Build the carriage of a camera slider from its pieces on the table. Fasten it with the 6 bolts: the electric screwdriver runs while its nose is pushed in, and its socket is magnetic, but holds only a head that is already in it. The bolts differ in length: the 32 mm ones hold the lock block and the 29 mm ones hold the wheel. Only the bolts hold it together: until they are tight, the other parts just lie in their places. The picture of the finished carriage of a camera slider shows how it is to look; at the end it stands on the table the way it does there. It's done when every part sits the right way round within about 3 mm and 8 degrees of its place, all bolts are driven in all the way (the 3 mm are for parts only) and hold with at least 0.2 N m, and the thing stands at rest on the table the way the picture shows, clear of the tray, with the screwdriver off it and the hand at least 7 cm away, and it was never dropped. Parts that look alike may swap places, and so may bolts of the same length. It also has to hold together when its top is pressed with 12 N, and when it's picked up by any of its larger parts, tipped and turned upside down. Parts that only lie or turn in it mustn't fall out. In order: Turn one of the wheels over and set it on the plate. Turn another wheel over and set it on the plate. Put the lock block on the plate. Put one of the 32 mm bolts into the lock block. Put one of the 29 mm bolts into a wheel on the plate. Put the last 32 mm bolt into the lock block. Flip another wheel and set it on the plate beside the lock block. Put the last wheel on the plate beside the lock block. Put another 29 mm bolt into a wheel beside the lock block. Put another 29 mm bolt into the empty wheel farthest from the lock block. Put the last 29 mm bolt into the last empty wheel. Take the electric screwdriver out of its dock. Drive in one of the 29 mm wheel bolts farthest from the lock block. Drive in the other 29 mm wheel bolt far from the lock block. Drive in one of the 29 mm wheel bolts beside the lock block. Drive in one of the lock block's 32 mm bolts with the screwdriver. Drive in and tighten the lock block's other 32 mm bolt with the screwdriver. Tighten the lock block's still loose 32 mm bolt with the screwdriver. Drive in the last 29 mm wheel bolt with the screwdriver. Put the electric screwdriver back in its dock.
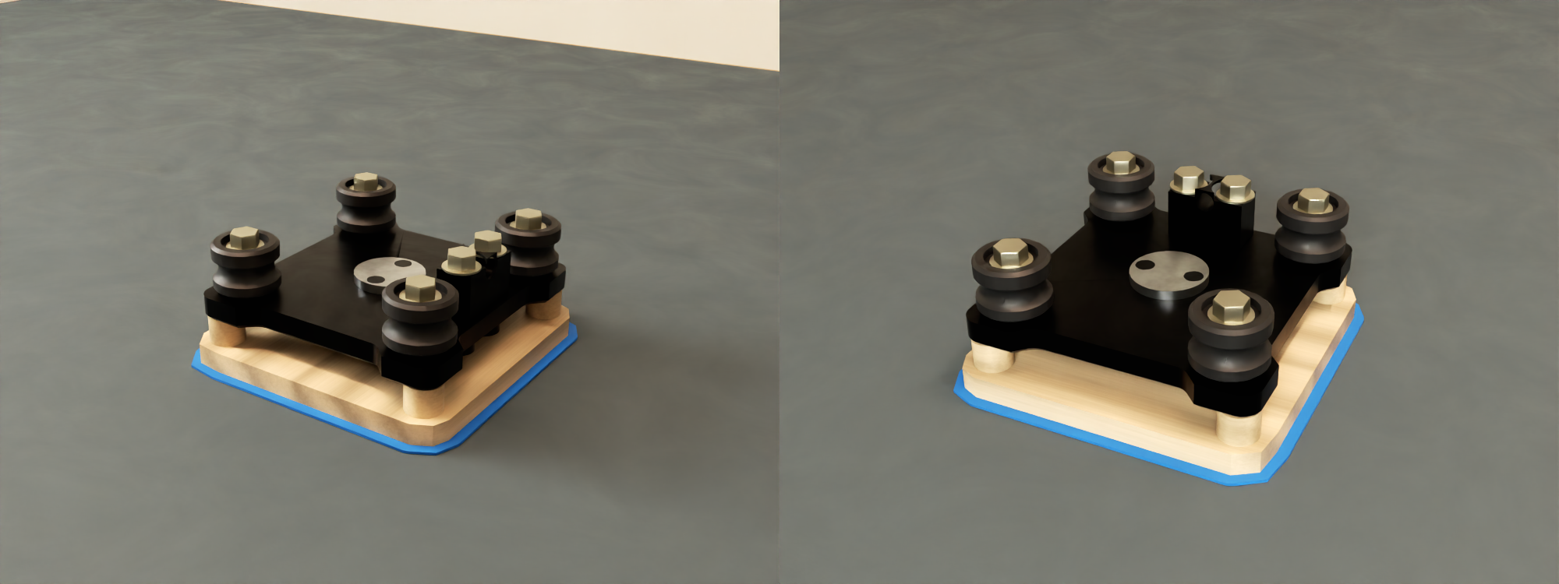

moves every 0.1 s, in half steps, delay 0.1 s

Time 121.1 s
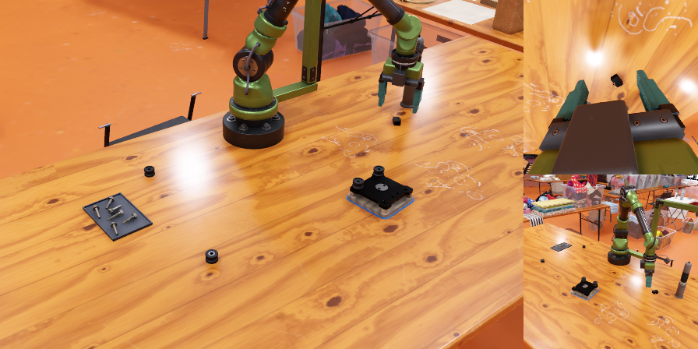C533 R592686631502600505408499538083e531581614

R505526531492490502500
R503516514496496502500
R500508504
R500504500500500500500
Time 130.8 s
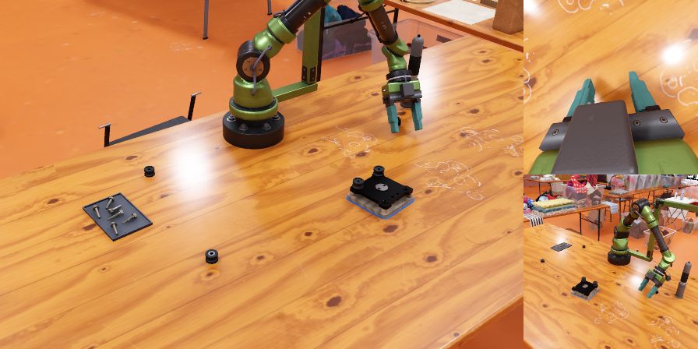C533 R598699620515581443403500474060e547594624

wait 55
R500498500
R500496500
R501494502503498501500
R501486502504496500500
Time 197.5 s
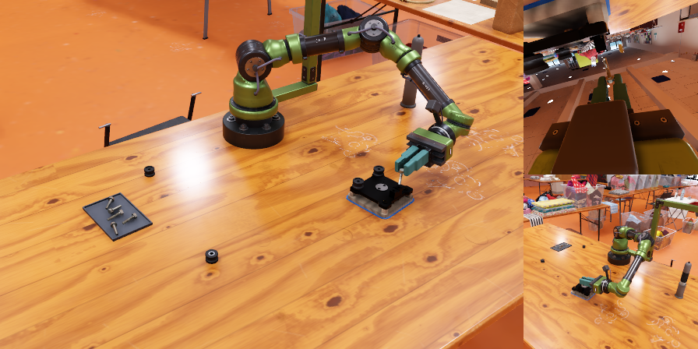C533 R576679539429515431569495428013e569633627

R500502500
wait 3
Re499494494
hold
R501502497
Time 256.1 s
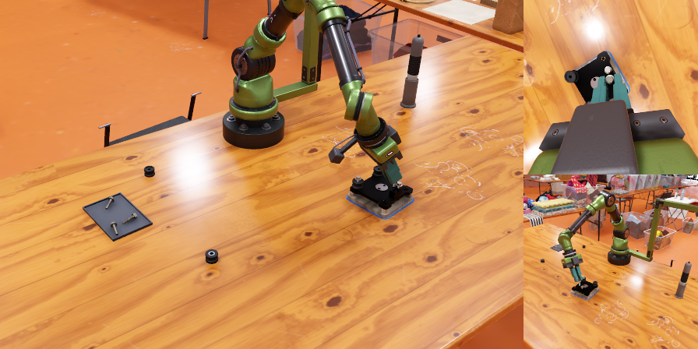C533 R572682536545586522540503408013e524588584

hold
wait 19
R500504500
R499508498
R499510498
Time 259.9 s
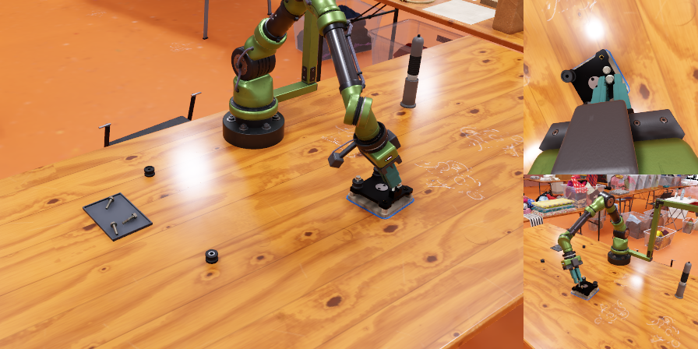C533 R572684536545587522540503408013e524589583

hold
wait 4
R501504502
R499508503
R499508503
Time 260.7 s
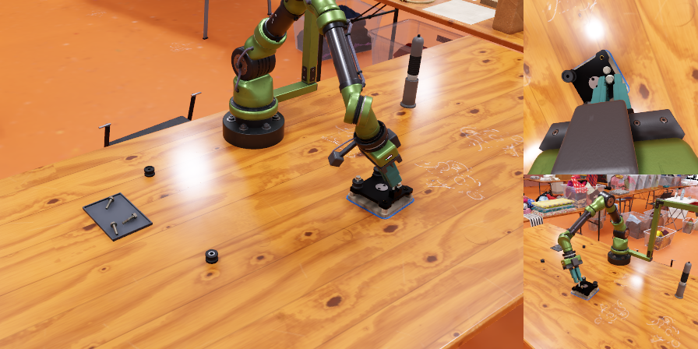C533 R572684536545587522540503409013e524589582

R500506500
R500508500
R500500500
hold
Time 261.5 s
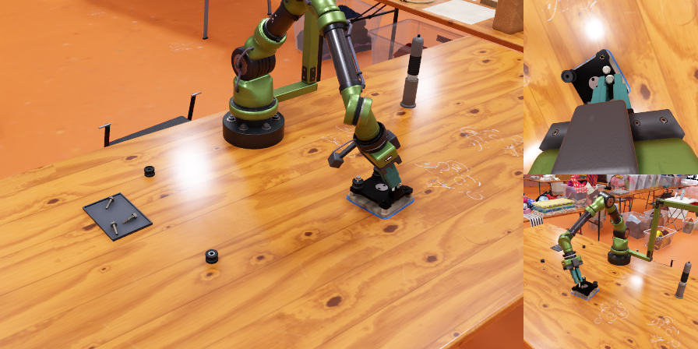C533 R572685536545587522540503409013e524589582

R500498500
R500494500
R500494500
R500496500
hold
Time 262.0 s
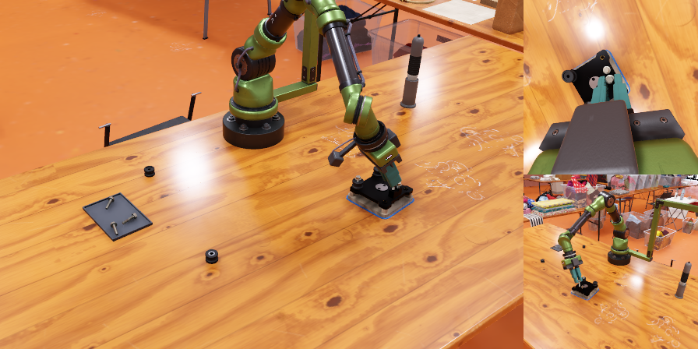C533 R572684536545587522540503409013e524589583

hold
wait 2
R500502500
R499506498
R499508498
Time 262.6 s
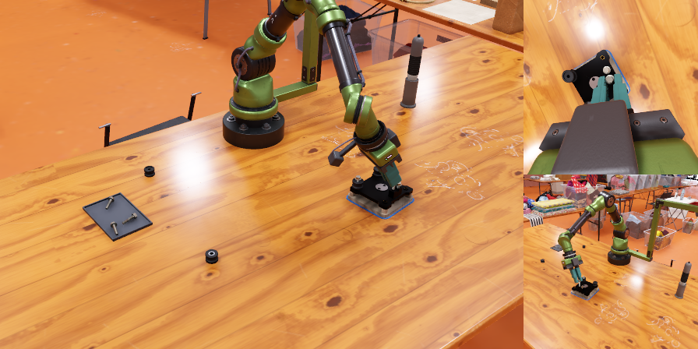C533 R572684536545587522540503409013e524589582

R500508500
R500506500
R500500500
hold
hold
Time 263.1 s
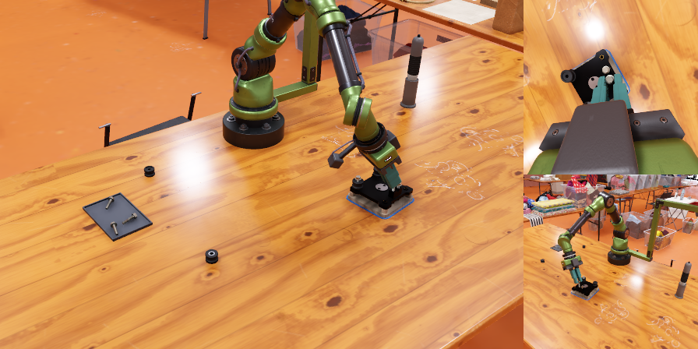C533 R572685536545587522540503409013e524589582

hold
hold
hold
hold
R500496500
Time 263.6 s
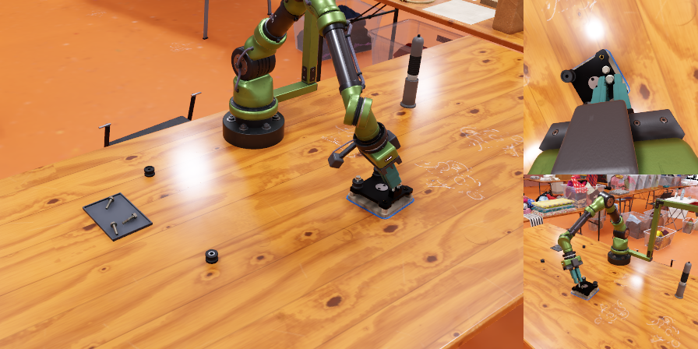C533 R572685536545587522540503409013e524589582

R500492500
hold
hold
hold
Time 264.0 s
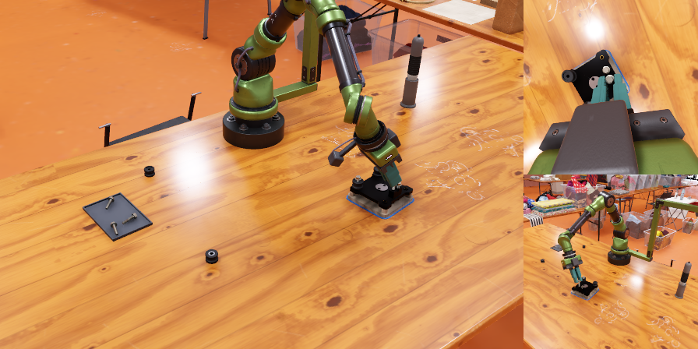C533 R572684536545587522540503409013e524589583

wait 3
R500504500
R503506501
R503508501
R500506500
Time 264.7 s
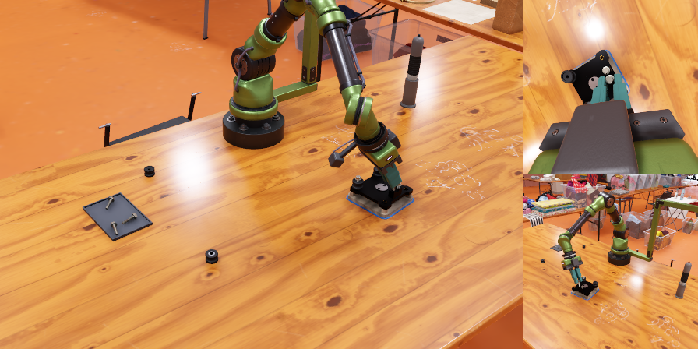C533 R572685536545586522540503408013e524589582

R500508500
R500510500
R500500500500500500500
hold
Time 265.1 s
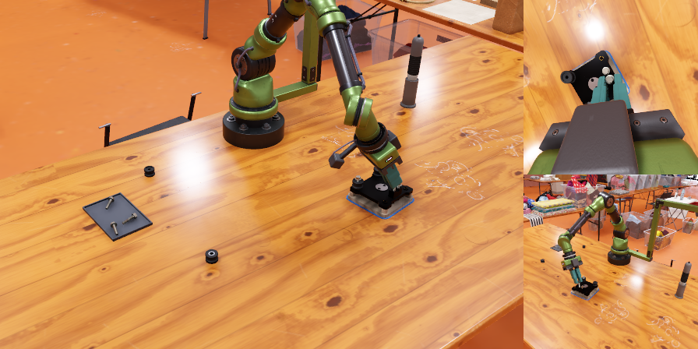C533 R572685536545586523540503409013e524589582

hold
hold
hold
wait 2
R500496500
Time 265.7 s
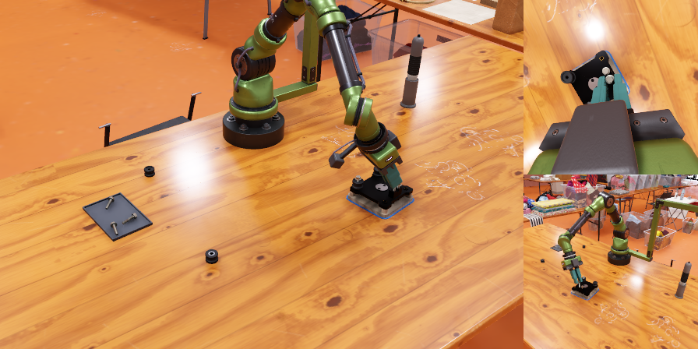C533 R572685536545586522540503408013e524589582

R500492500
hold
hold
hold
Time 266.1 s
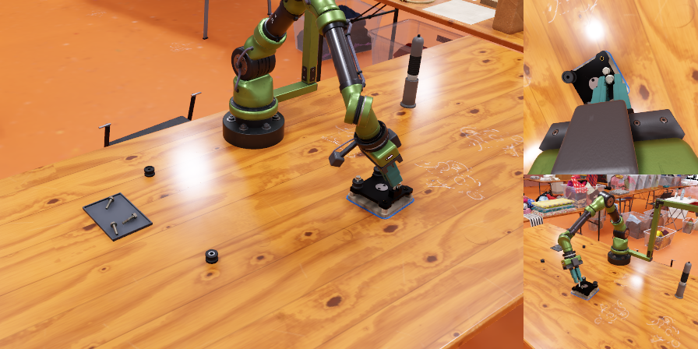C533 R572684536545586522540503409013e524589582

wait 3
R497504499
R494508501
R496508500501500502500
R498506501
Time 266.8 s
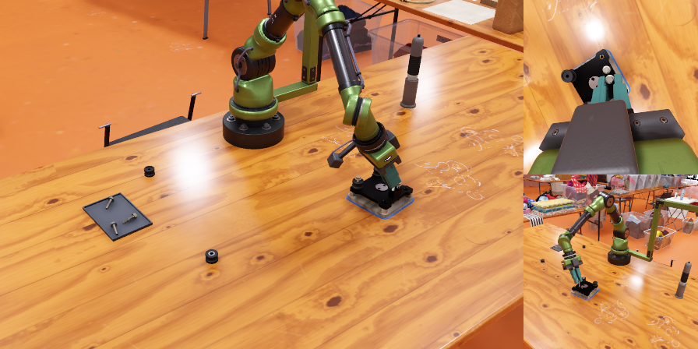C533 R571685536545586523540503408013e524589582

R500506500
R500506500
R502508499
R500510500
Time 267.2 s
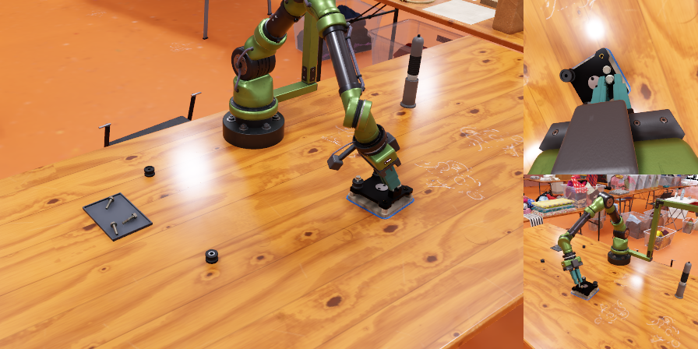C533 R572686536545587523540503409013e524590581

R500510500
R500510500
R501510502
R501512502
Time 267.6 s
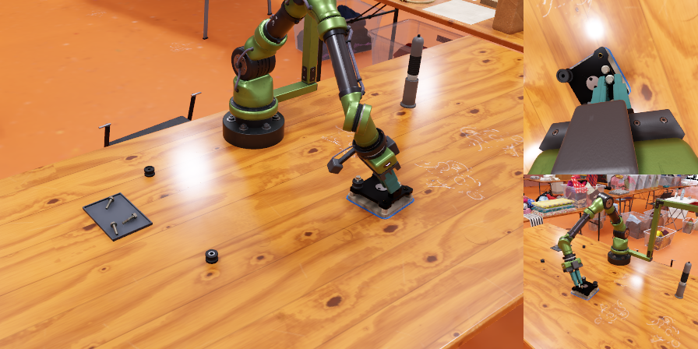C533 R572689536545587523540503409013e525591580

R500512500
R500510500
hold
hold
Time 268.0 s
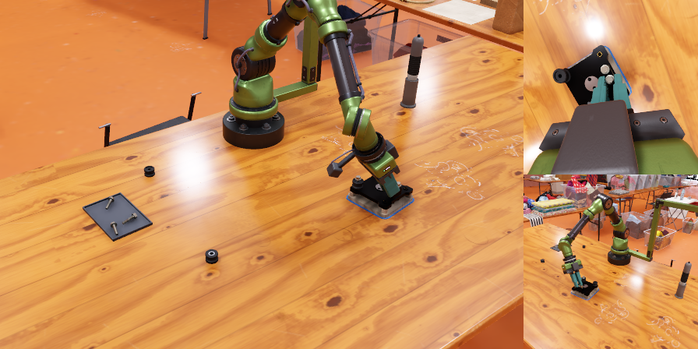C533 R572691536545587523540503408013e525592580

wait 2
Re448494473
R500500500500500500515
R499500498499500498507
hold
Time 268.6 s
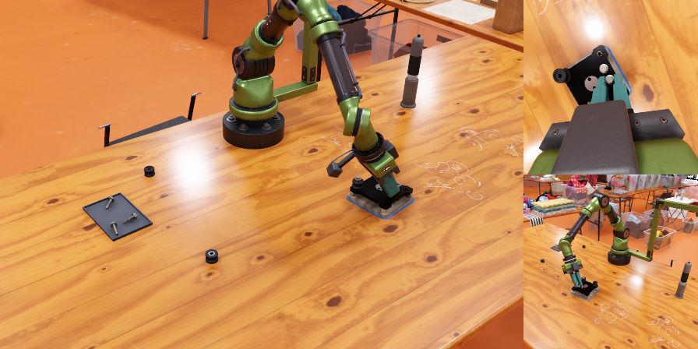C533 R572691536545587523540503408013e519591576

R500500500500500500500
hold
hold
hold
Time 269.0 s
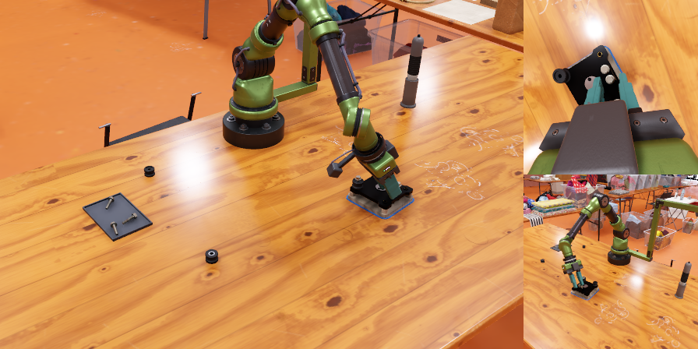C533 R572691536545587523540503409028e519591576

hold
hold
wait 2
R500496500
R500490500
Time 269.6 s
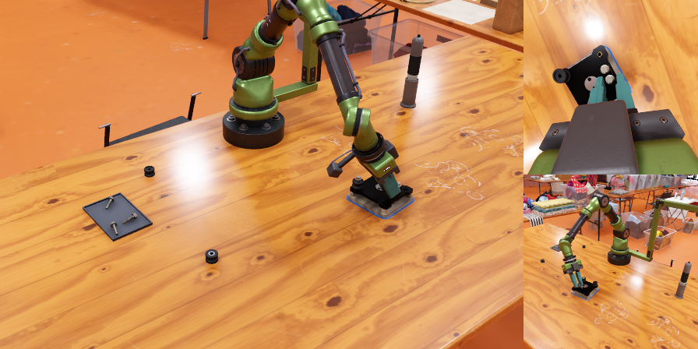C533 R572691536545586523540503409020e519591576

R502482499
R502476499
R500480500
R500490500
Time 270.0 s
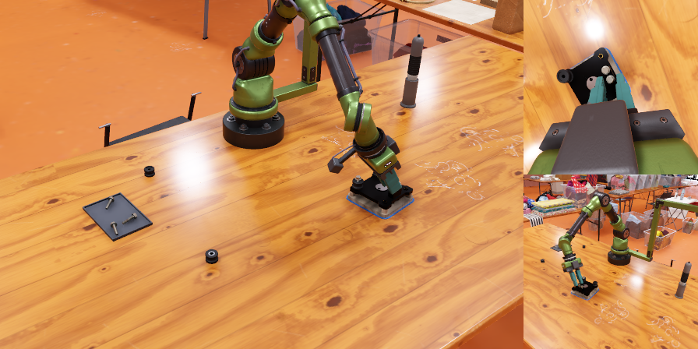C533 R572686536545587522540503409020e518589578

R500496500
hold
hold
hold
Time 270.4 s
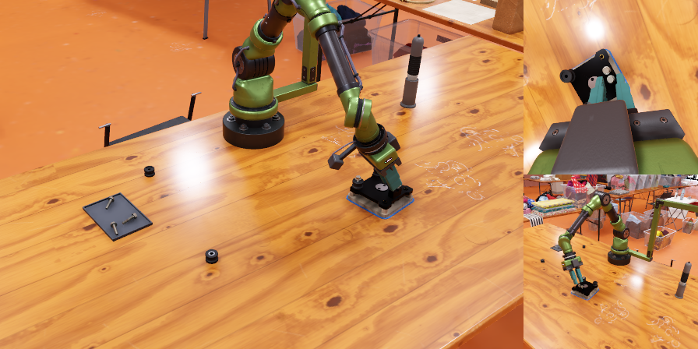C533 R572686536545586523540503409020e518589578

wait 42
R499496498
R493488495499500503500
R484478490496500506503
R465474480493500513500
R446474465490500521506
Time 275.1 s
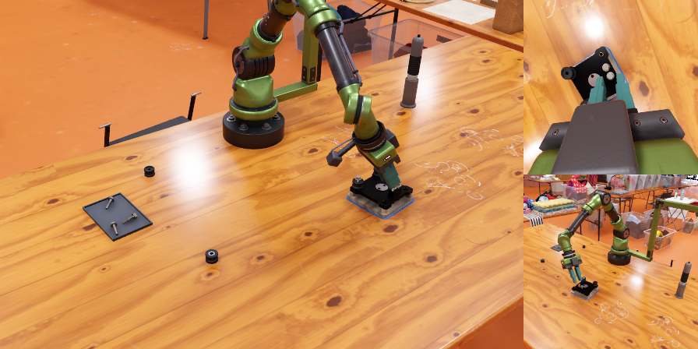C533 R569682535542588521540503409020e517587580

R432478454489502526500
R421484451486502530504
R418492450487500531500
R419496452487500531503
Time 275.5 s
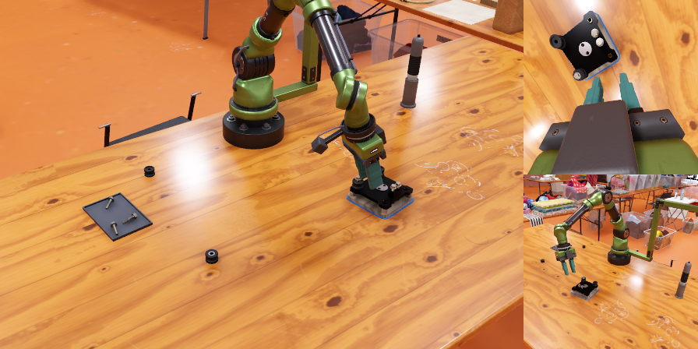C533 R551678523520597511539502408030e516586582

R417500452487500531500
R415500453487500531504e513506498
R414502454485500532500
R412504455484500531503
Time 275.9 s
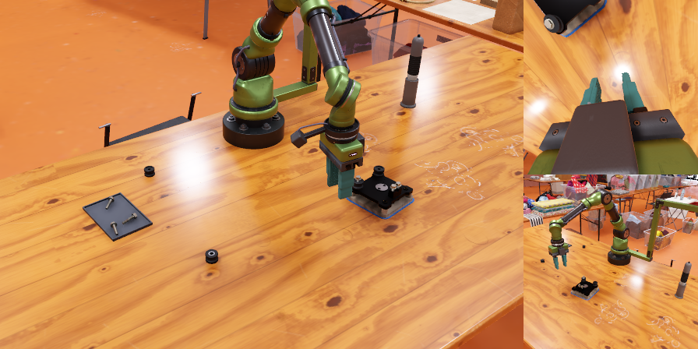C533 R535678514500600502538502408037e518587581

R410508456486500530500
R407510458487502531500
R407512460487502531500
R408516461487500531500
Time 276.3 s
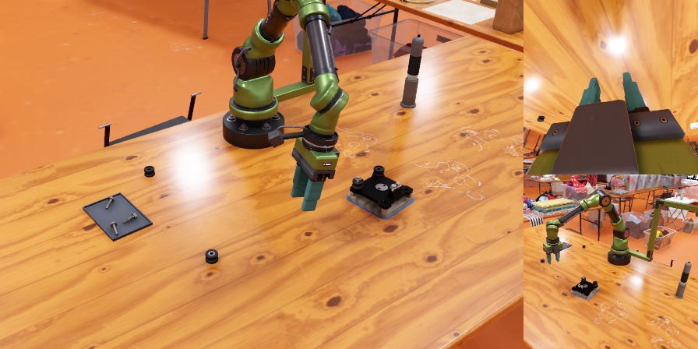C533 R515680504476597492537501407040e519590578

R409518463487500531500
R408520464485500532504e524528481
R408524464485500532500
R408528466487500531500
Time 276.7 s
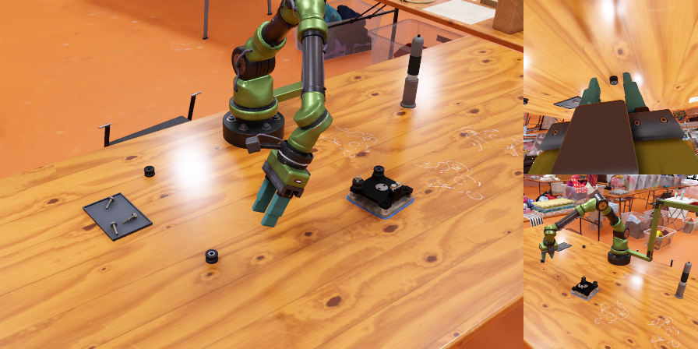C533 R494684496454587482537500407042e524596573

R413532470488500529497
R421534477489500526500
R443534484492500520500
R466530490496500513500
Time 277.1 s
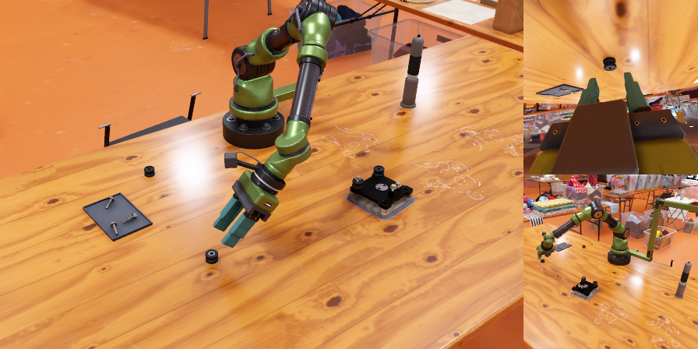C533 R476691490437574476537500407044e528606566

R484520495496500506500
R495510498
R500504500
hold
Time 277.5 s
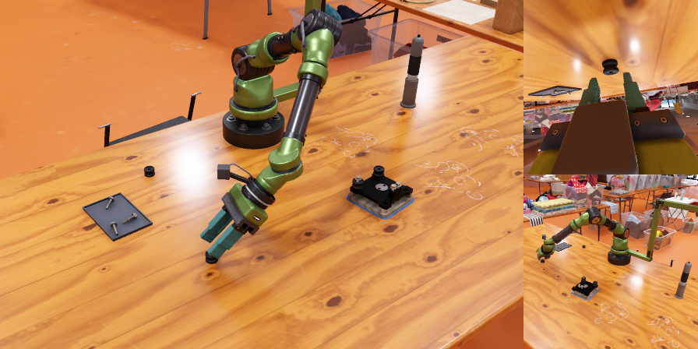C533 R473695489434571474537500407042e529609565

hold
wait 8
R502502499
R504504498
R505508497500500500503
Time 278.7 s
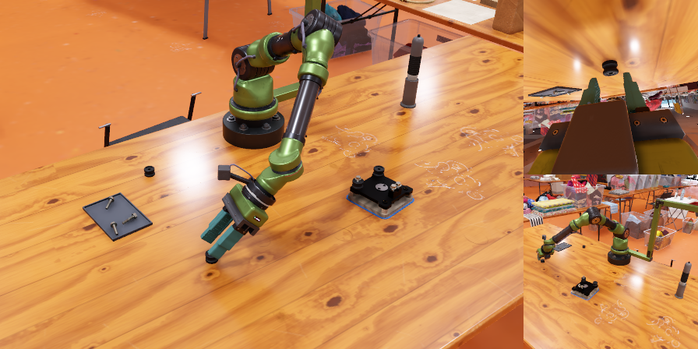C533 R473695489434571474537500407042e529610565

R504510498
R500510500
R500510500
R501512502500500500494
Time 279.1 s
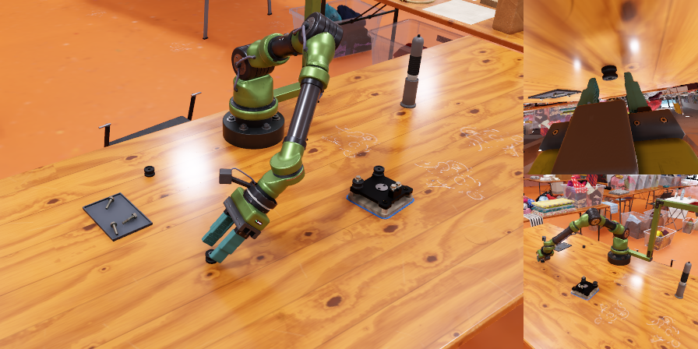C533 R474697489434571474537500407045e529611564

R500512500
R500510500
R500510500500500500504
R500510500
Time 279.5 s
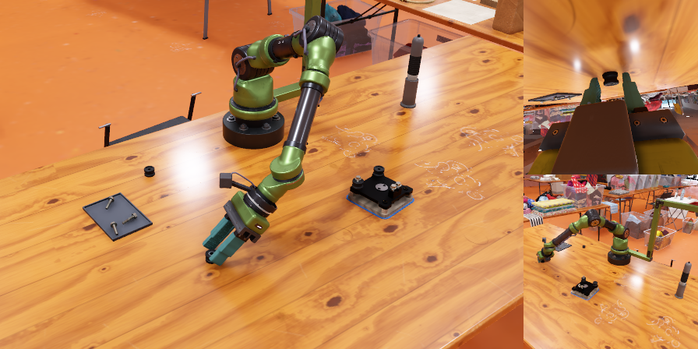C533 R474700489434571474537500407039e530613563

R500510500
R500500500
hold
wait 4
R500500500500500500461
